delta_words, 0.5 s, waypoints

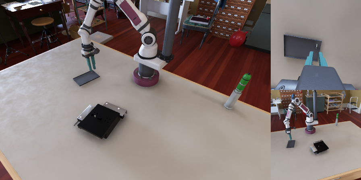R -279 602 852, 1 100 -3, 69 1 73, 18. Camera 652, 1 68 73, 100 -1 0

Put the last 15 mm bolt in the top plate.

R left 1 down 16 away 5 tipaway 2 ccw 1 tipleft 1
